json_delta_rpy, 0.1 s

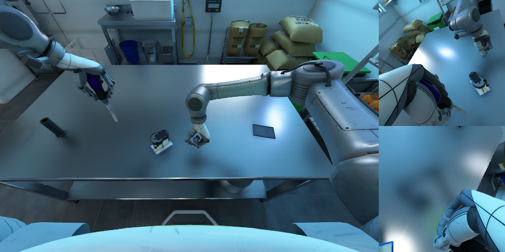R 458 -2 82, -23 57 -79, -17 -82 -54, 0, tips 19 44 122, 20 56 122, 7 48 68, -11 46 60. L 524 316 312, -11 6 -99, -64 76 12, 21, tips 16 -33 132, 26 -71 134, 7 -70 134, -11 -46 60. Base. Head 0 52. Camera 131 2 642, 61 0 -79, 0 -100 0

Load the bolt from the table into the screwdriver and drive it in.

{"right": {"position": {"x": -0.9, "y": -1.6, "z": 2.3}, "rotation": {"roll": 0.6, "pitch": 3.2, "yaw": -2.8}}, "left": {"position": {"x": -0.7, "y": -21.3, "z": 4.2}, "rotation": {"roll": -0.7, "pitch": 1.2, "yaw": -1.4}, "grip": 0.06}}
